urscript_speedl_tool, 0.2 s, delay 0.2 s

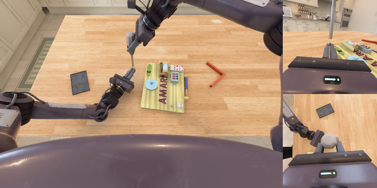R -48 393 443, -59 80 0, 0 0 100, 34. L -47 555 437, 50 -1 87, 87 0 -50, 3. Base. Head 0 62. Camera 634, 0 89 46, 100 0 0

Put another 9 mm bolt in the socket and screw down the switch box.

speedl(in_tool([0.000, 0.000, 0.000, 0.00, 0.00, 0.00]), a=5) # right
rq_move(199) # right
speedl(in_tool([0.000, -0.002, 0.001, 0.00, 0.00, 0.00]), a=5) # left
rq_move(242) # left
set_base([0.000, 0.000, 0.00])
set_head([0.00, 0.00])
